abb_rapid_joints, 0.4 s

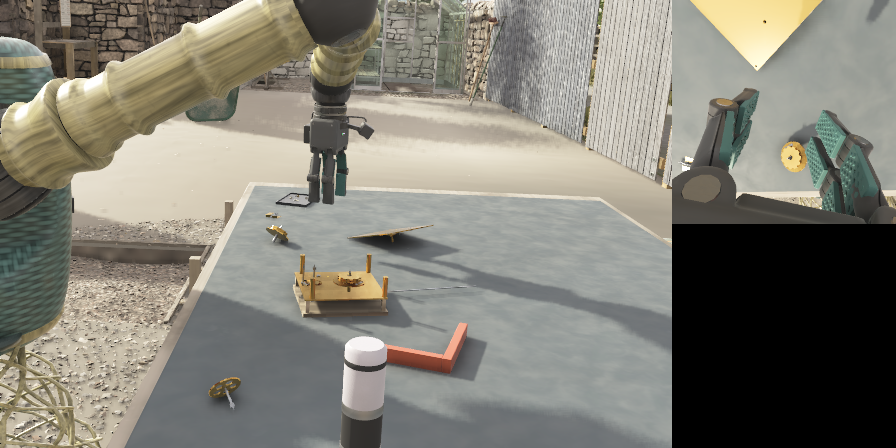R joints 127 37 59 112 -66 -72 -66, 674 -104 109, 3 2 -100, -77 -64 -3, 60. Torso joints 429. Camera -59 -1350 428, 50 83 -26, 86 -51 5
MoveAbsJ [126.7,36.9,58.5,111.9,-66.0,-71.9,-66.3], vmax, fine, tool0;
g_MoveTo 60.1;
Set_torso [428.6];

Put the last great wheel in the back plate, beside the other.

MoveAbsJ [126.9,36.1,58.0,111.4,-64.9,-72.1,-63.2], vmax, fine, tool0;
